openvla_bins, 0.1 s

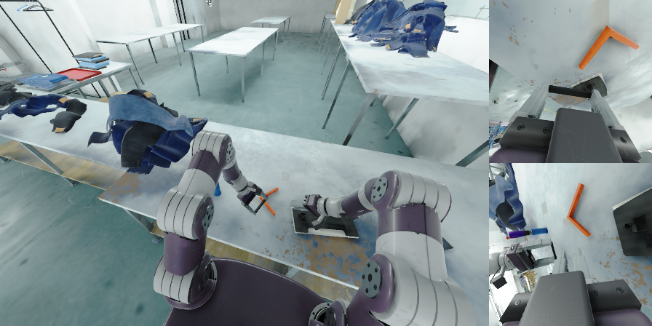R 231 191 741, -59 16 79, 69 61 39, 16. L 70 203 792, 53 68 50, 64 -71 28, 81. Base. Camera 840, 0 -70 -71

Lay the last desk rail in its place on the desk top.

128 128 128 128 128 128 44 146 126 123 120 126 119 192 128 128 128
